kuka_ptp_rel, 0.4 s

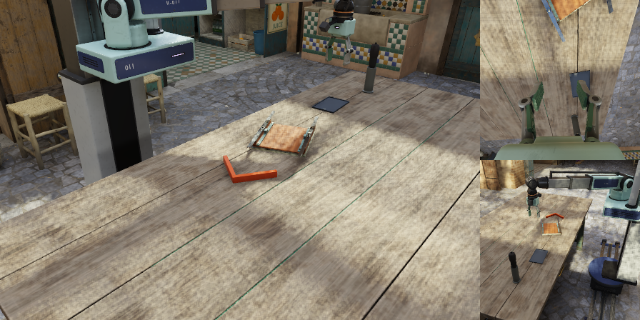R joints -40 94 136 136 0 -95 -47, 612 463 238, 0 0 -100, -100 6 0, 60. Torso joints 680. Base. Camera 1292 -750 610, -60 63 -50, 73 68 0

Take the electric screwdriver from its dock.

PTP_REL {A1 -5.55, A2 -0.28, A3 26.1, A4 26.0, A5 -0.07, A6 0.42, A7 20.64}
